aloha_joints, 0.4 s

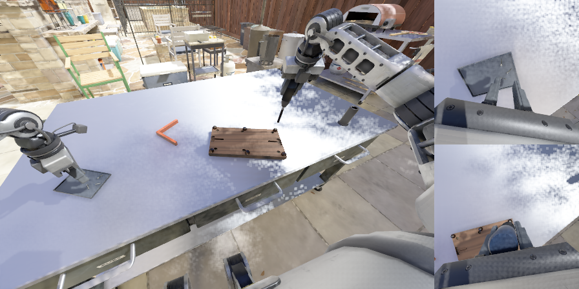R joints 80 60 -60 79 -112 95 -143, 542 -444 218, 30 -13 -95, -41 -91 0, 34. L joints 105 49 -126 86 -76 66 -28, 493 311 66, 0 -2 -100, -85 -53 1, 27. Torso joints 348. Base. Head -18 45. Camera 118 -25 464, 67 -21 -71, -30 -95 0
[1.837, 0.851, -2.204, 1.494, -1.327, 1.147, -0.480, 0.24, 1.389, 1.049, -1.042, 1.379, -1.948, 1.653, -2.489, 0.31, 0.348, 0.000, 0.000, 0.000, -0.306, 0.785]

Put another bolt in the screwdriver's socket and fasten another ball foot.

[1.805, 0.852, -2.219, 1.477, -1.356, 1.118, -0.478, 0.24, 1.389, 1.050, -1.042, 1.382, -1.948, 1.655, -2.488, 0.22, 0.348, 0.000, 0.000, 0.000, -0.306, 0.784]
